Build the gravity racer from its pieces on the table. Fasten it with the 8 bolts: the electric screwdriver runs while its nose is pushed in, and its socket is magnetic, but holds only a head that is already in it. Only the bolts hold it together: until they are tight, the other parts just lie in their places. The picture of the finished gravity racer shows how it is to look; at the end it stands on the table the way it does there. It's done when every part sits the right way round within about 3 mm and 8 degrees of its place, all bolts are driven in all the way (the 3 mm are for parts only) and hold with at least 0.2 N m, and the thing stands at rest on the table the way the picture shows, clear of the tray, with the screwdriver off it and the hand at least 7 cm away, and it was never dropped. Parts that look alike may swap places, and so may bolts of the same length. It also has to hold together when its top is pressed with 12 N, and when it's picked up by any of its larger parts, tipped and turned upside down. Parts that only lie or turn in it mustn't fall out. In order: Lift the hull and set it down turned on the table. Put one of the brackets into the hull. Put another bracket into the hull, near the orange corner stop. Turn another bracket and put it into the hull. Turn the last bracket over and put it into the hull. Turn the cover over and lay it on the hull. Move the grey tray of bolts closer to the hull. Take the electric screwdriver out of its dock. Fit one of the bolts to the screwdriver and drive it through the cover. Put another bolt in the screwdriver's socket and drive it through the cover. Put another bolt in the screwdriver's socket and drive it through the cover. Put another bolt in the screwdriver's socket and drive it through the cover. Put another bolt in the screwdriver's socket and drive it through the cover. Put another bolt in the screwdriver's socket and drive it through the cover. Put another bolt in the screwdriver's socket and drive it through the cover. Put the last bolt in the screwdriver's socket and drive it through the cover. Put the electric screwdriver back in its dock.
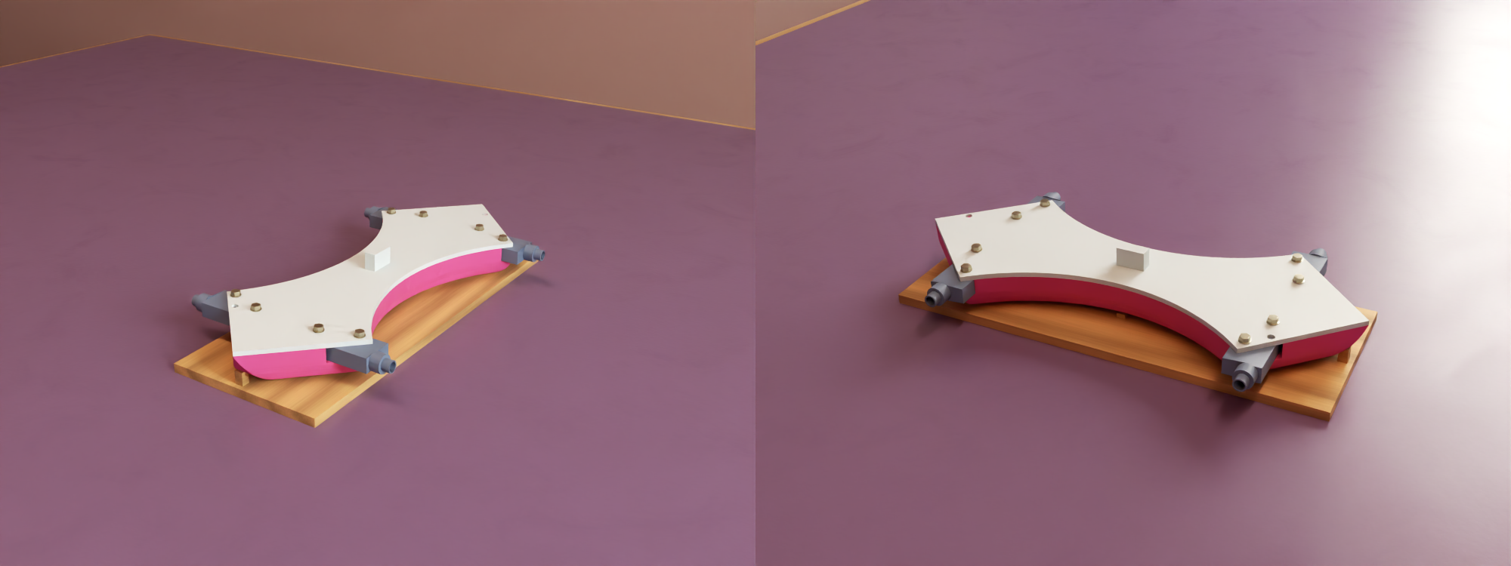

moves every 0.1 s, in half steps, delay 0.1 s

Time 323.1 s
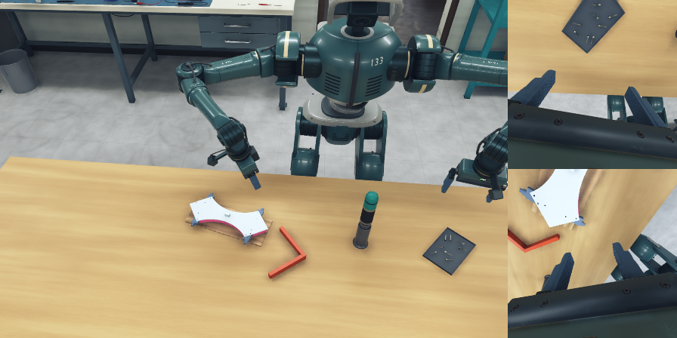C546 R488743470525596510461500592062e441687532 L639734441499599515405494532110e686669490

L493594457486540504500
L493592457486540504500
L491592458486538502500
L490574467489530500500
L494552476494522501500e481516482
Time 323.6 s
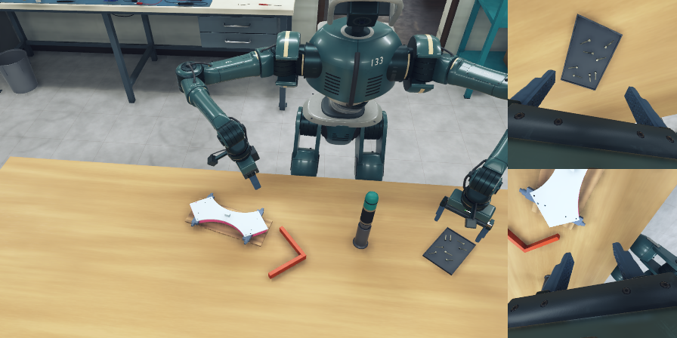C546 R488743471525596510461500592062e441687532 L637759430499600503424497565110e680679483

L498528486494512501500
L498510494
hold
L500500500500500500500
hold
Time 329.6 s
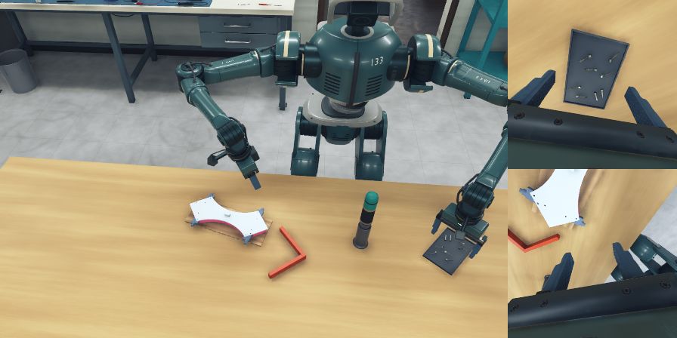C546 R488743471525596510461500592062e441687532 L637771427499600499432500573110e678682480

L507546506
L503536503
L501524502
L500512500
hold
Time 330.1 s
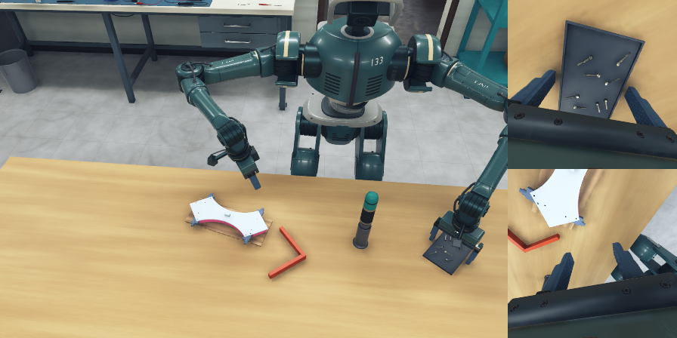C546 R488743470525596510461500592062e441687532 L638781429500600500432500573110e677687479

hold
L500500500500500500491
hold
hold
L498500501
L498500501500500500490
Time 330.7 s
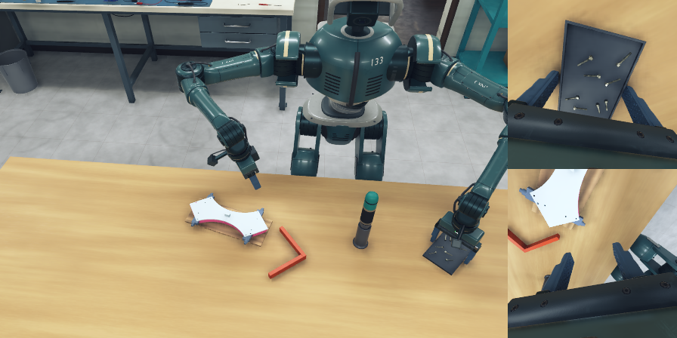C546 R488743471525596510461500592062e441687532 L638781429500600500432500573101e677688479

hold
hold
hold
L500500500501502502490
L500500500501502502490
L500500500500500500490
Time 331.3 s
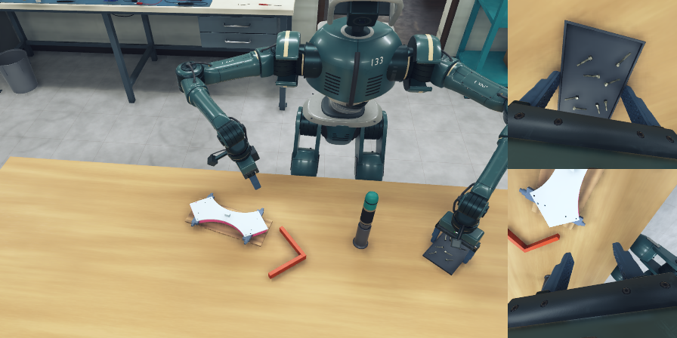C546 R488743471525596510461500592062e441687532 L638781429499600500432500573096e677688479

hold
hold
hold
hold
hold
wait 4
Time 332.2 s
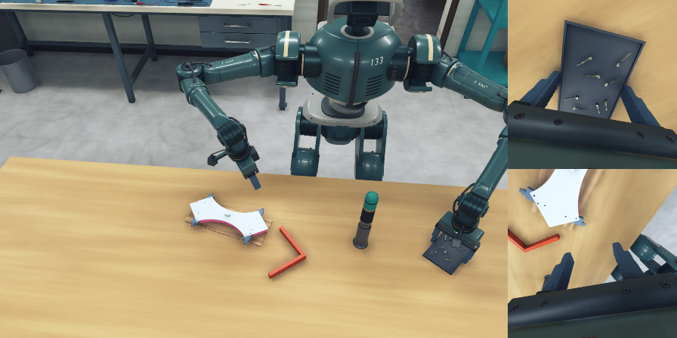C546 R488743471525596510461500592062e441687532 L638781429500600500432500573096e677688479

hold
hold
hold
hold
hold
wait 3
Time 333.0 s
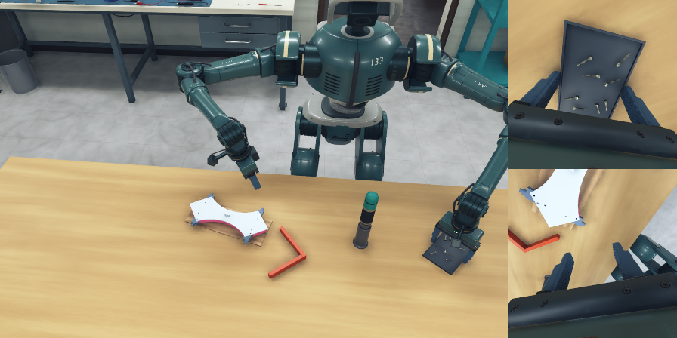C546 R488743471525596510461500592062e441687532 L638781429500600500432500573096e677688479

hold
hold
hold
hold
hold
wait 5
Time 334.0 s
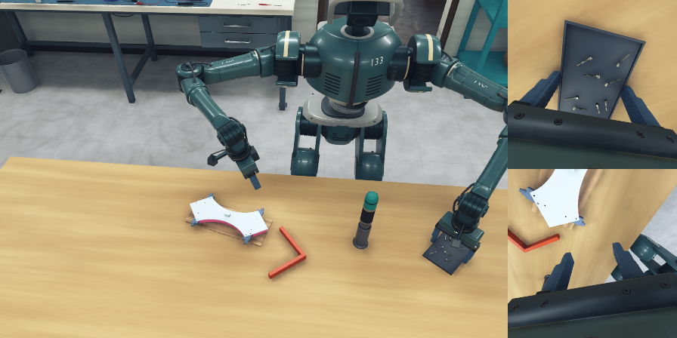C546 R488743471525596510461500592062e441687532 L638781429500600500432500573096e677688479

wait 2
L500496500
L500486500
L500470500
L499450498498502501500
L496434502
L491432508500510500500
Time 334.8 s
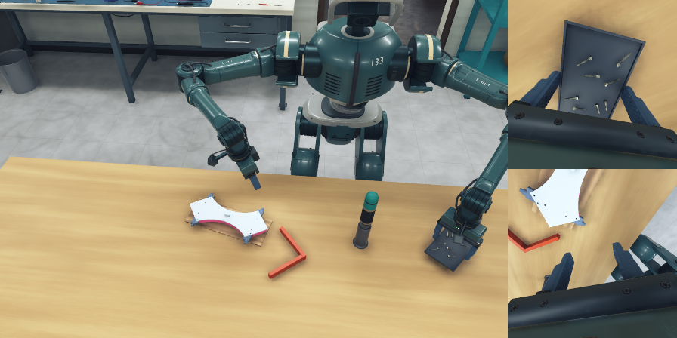C546 R488743470525596511461500592062e441687532 L639775429499600499432500574096e678686480

L475442524500526500500e508470509
L459454541500544500500
L443466559500560500500
L433474568500572500500
L429476567500576500500e487484490
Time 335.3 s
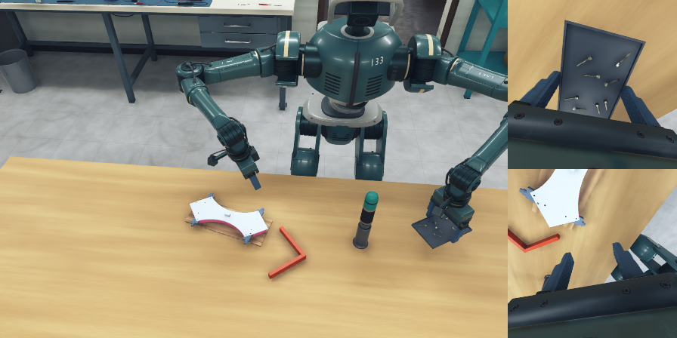C546 R488743470525596511461500592062e441687532 L628763439499600500466500594096e681679483

L425476564502578499500
L421478564503582501500
L418484563501584502500e460488472
L418488557500584500500
L418490552500586500500
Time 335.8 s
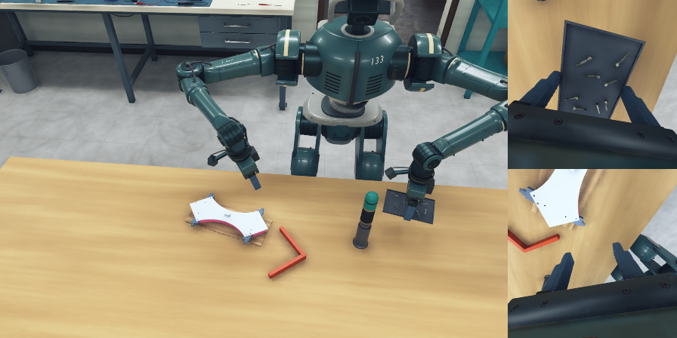C546 R488743470525596511461500592062e441686532 L608759456499600501542500591096e674676478

L414490549500588500500e430492462
L411492546500590500500
L410494543500592500500
L412498538501590502500e411502470
L410504529501590502500
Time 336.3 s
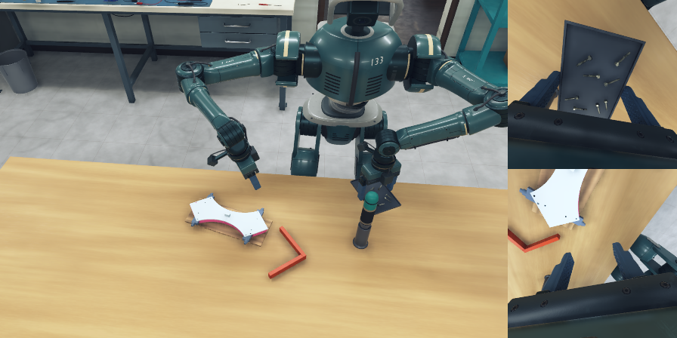C546 R488743470525596510461500592062e441687532 L584759469501600501597499526096e654675468

L406506525500592500500
L405506521500594500500
L407506516500592500500e405514492
L406510509500592500500
L406514503499590503500
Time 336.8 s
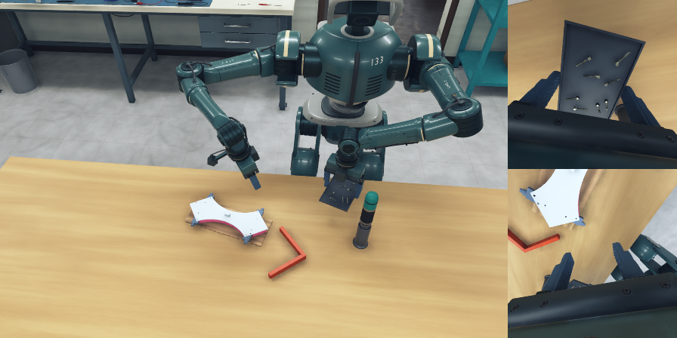C546 R488743470525596510461500592062e441687532 L557762474502600501581499442096e628678463

L415520499499582503500
L429526497498568501500
L456532499500542500500
L478538499500520500500
L495540498498508501500
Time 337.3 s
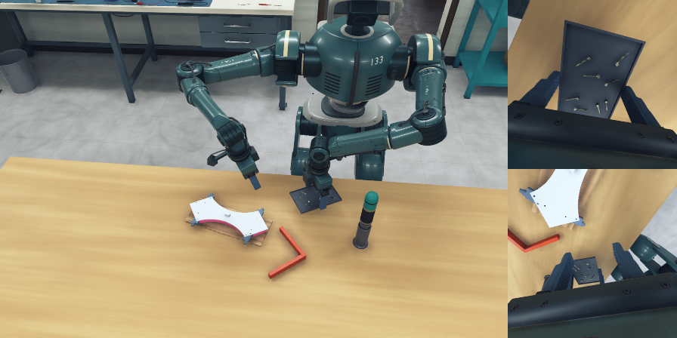C546 R488743470525596511461500592062e441686532 L538770475501600501533500406096e608687465

L500538500
L503530501
L502520499
L502512499
L501508502
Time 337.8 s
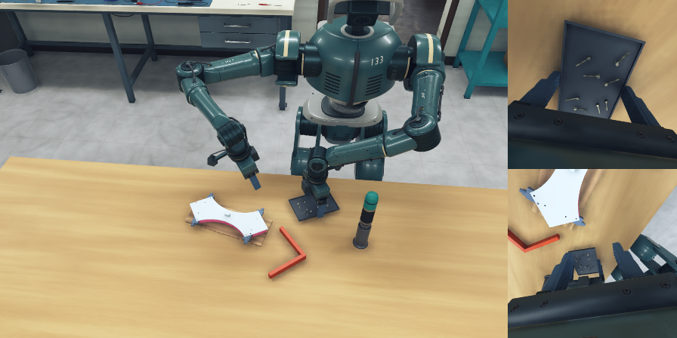C546 R488743470525596510461500592062e441686532 L538780475501600500531500405096e606693466

L501504502
hold
L500500500
hold
hold
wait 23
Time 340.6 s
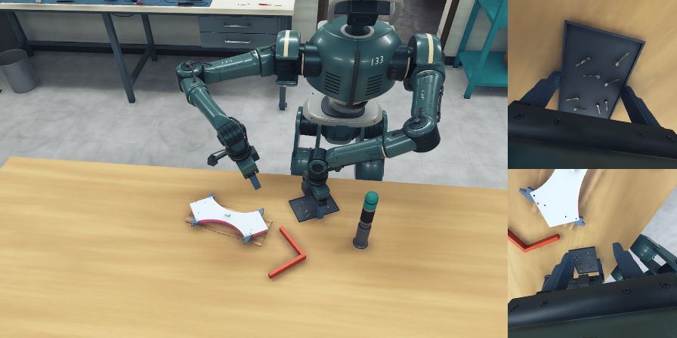C546 R488743470525596510461500592062e441686532 L538781475501600500531500405096e606694466

hold
hold
hold
hold
hold
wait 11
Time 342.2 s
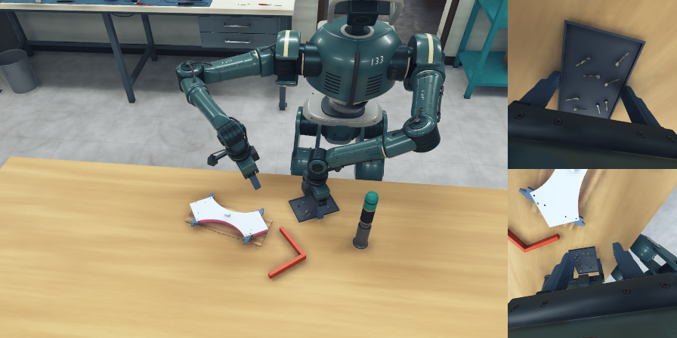C546 R488743470525596510461500592062e441686532 L538781475501600500531500405096e606694466

hold
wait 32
L501504502500500500514
hold
L500502500500500500506
R509496496497492499500
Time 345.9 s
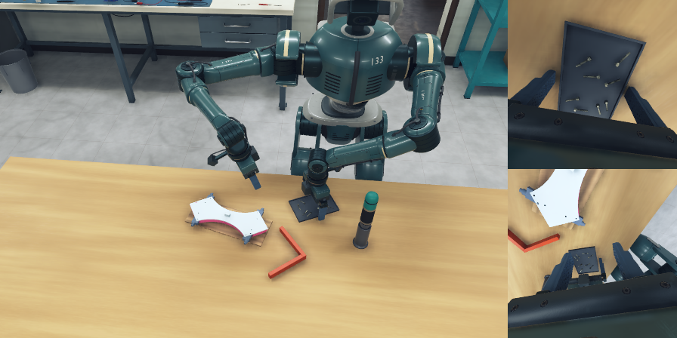C546 R488743471525596510461500592062e441686532 L538782475501600500531500405110e606695466

R523492492496480500500
R545484488490462498500 L500502500500500500503
R566476483486442497500 L500500500
R580472479481428497500 L498492501
R586472477479420496500 L498478501
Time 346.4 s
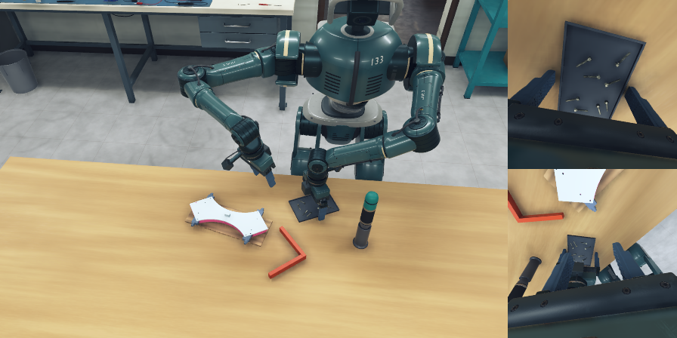C546 R500739467523597510432508573062e443686525 L538782475501600500531500405110e606695466

R585472475481418495500 L505458502500498500500
R580472473481418497500 L517444504498496501500
R576472474481418497500 L535440507496492502500e537448489
R577474476481416497500 L557444513496488502500
R575476477483416496500 L573452514496484502500
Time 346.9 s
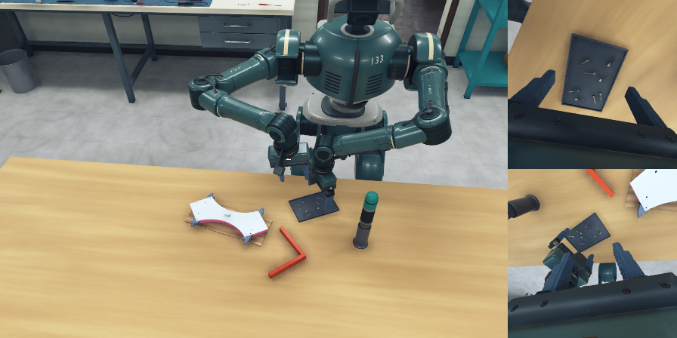C546 R523731461518598509402518501062e454684507 L544768476500600498535499406110e611686464

R570476477484416498500 L582458513496482502500
R564476477484418498500 L583460511495482504500
R563478480484416498500 L586460507495480504500
R561480480486416497500 L588462502494480502500e591460516
R558482478487416499504e555490466 L590462497494480502500
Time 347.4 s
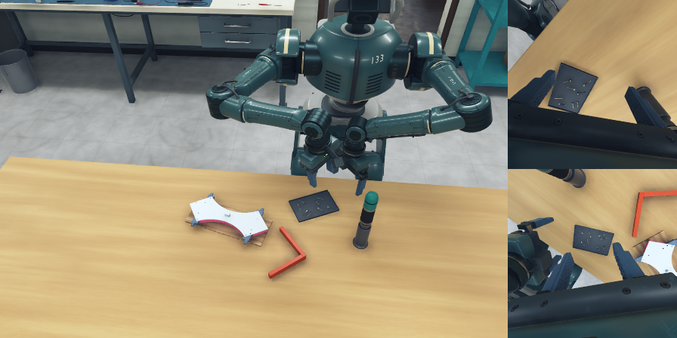C546 R541724455514599507432514428062e469682493 L566757479497600494551496414110e633675463

R554484479487416499500 L590464492497480503500
R552484480487416499497 L592466487497480503500
R549488482489414500500 L592474482495480504500
R546486480489414500500 L590478477495480504500
R542488482489414500500 L588480471495480504500
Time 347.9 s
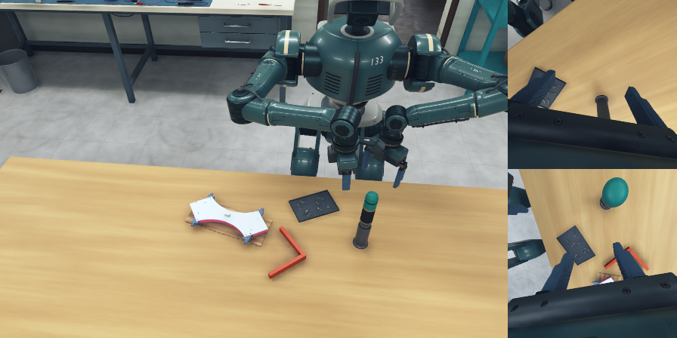C546 R555720450510599505506504400063e484679484 L592748476494599488567495426110e662668472

R539490484490416502500 L585482464495480504500
R535492481492414501500 L582484457496480506500
R533492480492414501500 L579486451496482506500
R529494481492414501500 L581486446495480504500
R527494482494416502500 L581488444495480504500
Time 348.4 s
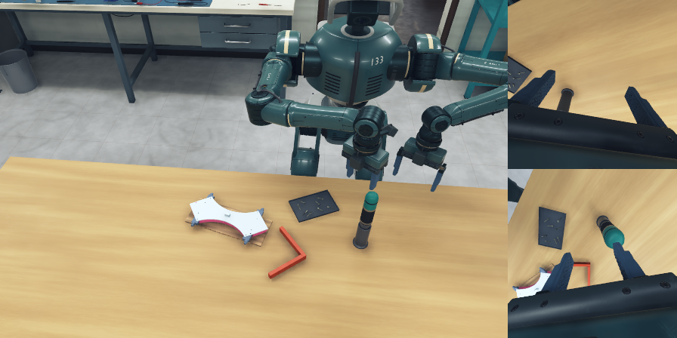C546 R565718444506600503577497436063e497678480 L614743464491598483580497440110e688672493

R523496482494416502500 L576494444496482506500
R521498482494414502500 L574496445496484506500
R517498484495416504500 L555498455497486503500
R513498486497418503500 L536498467499490503500
R510500487497436503500 L518500481
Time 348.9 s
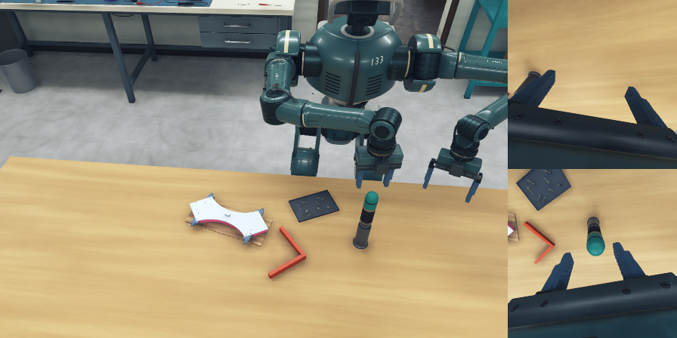C546 R570717439501600501599499510063e507676478 L632742451489597479588500452110e699678507

R507502491498458501500
R505502496498478501500
hold
hold
R500500500500500500500
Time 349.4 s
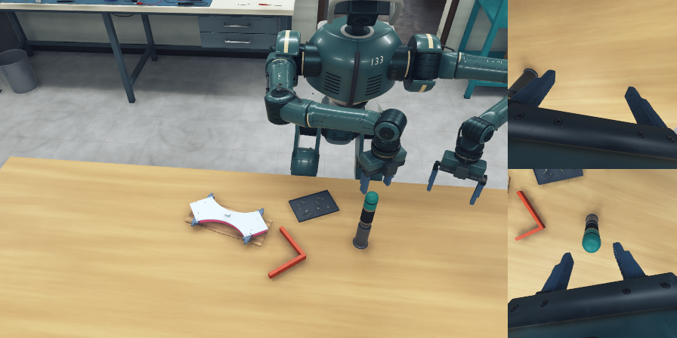C546 R571717438500600500593500537063e510676478 L634742449489597479588500453110e699679508

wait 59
R499508498
R499518498
R499536498502500499500
R500554500502500499503
R502564499
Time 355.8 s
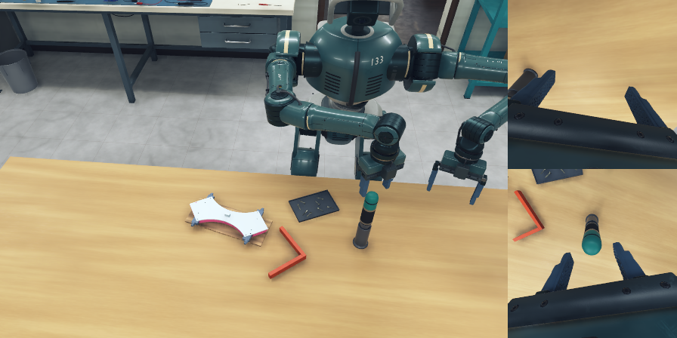C546 R571721437500600500593500537063e510678478 L634742449489597479588500453110e699679508

R502566499500500500494
R500562500
R498554501500500500492
R497540499
R499526498
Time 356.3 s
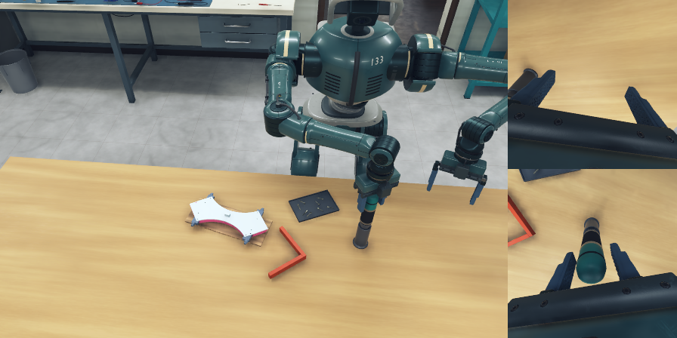C546 R571738437500600501593499537054e509687477 L634742449489597479588500453110e699679508

R500514500
hold
hold
R499498498500500500491
R497500499
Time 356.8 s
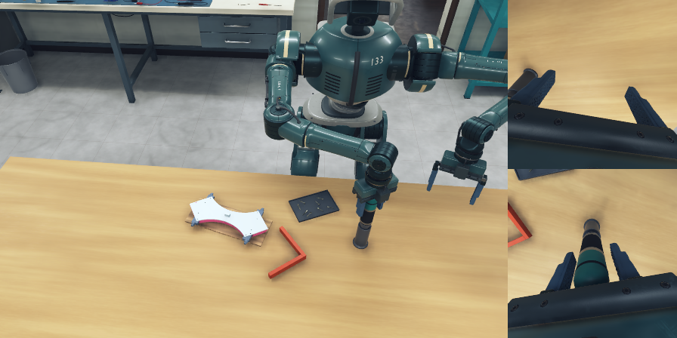C546 R571742437500600501593499537054e509689478 L634742449489597479588500453110e699679508

hold
R500502500
R500502500500500500486
hold
R500500500
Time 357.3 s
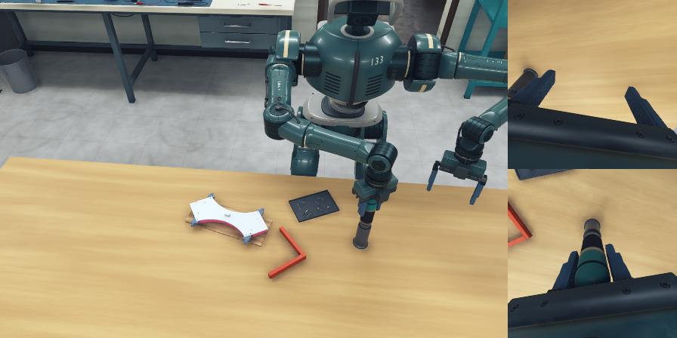C546 R571742437500600501593499538037e509689478 L634742449489597479588500453110e699679508

hold
R500500500500500500490
R500500500500500500490
R500500500500500500490
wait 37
L500500500500500500495
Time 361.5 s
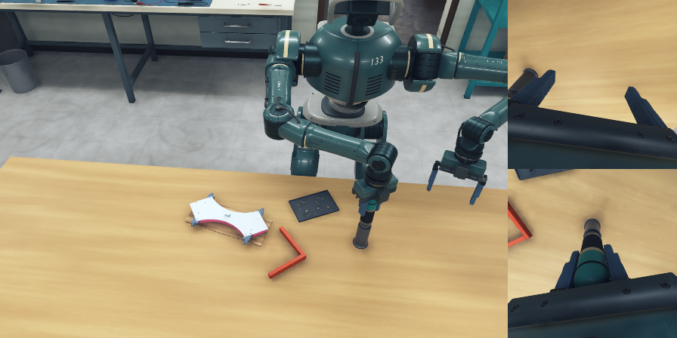C546 R571742437500600501593499537036e509689478 L634742449489597479588500453110e699679508

R500496500 L499502503501492502500
R500492500 L498506505502480506487
R498476501 L497514512507460512500
R500454500 L494522518512440517484e502502506
R501434502 L494528522513428521500
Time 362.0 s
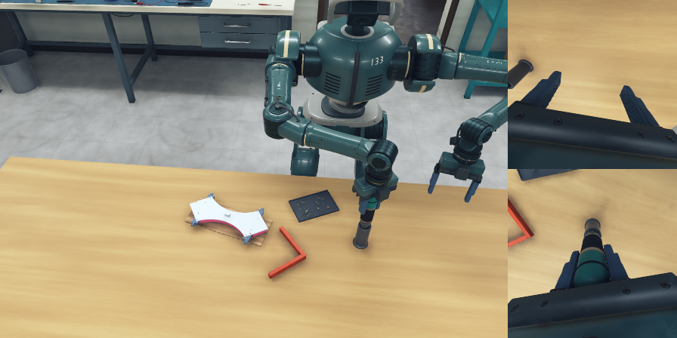C546 R571739437500600501593499538036e509688478 L634744451487597480596507475089e699680508

R500420500 L492528523516422522483
R498410501 L494530527518418521500
R498406501 L494530527518418521483
R498414512 L495530524518418521500
R496428528e488456507 L494528522519418520483
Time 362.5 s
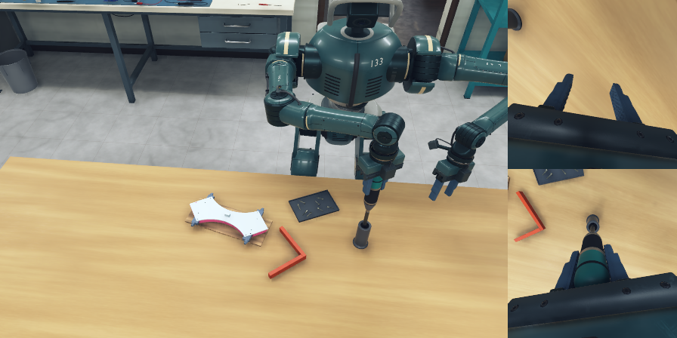C546 R570717437500600501593499537036e510678478 L632752458482597484584523549055e700682510

R490452552e463452511 L495528524521418519500
R483476579e443460515 L493528525520418517483
R478492596500500500500 L493530525522418517500
R475496600 L493530525522418517484
R478498601 L493528525522420517500
